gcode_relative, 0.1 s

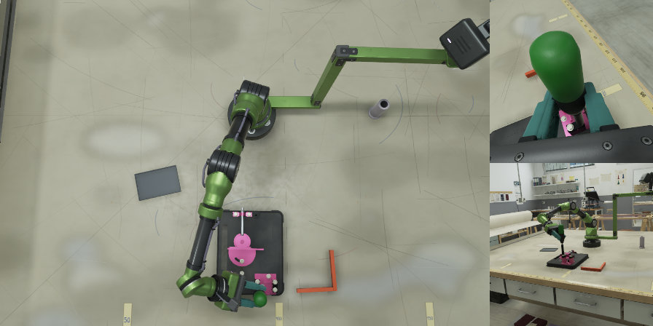R 587 12 208, 22 81 -54, 97 -26 0, 36. Camera 417 -34 1364, -18 1 -98, 0 100 1

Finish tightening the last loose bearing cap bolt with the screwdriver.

G91 G1 X0.0 Y0.0 Z0.0 A0.0 B0.0 C0.0 S20.3
